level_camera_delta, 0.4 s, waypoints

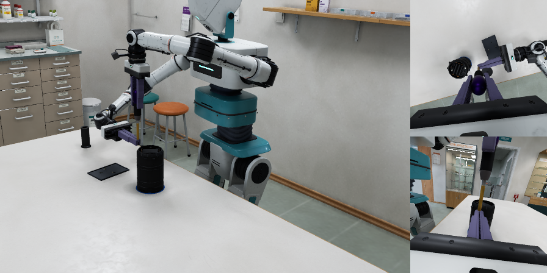R -255 649 1660, 70 8 -71, -71 0 -71, 1. L -249 487 1653, -1 100 0, -57 0 82, 35. Base. Camera 805, 1 35 94, 100 -4 0

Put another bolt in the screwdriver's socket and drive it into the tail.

R500500500500500500515 L500501501500499500465 B500500500
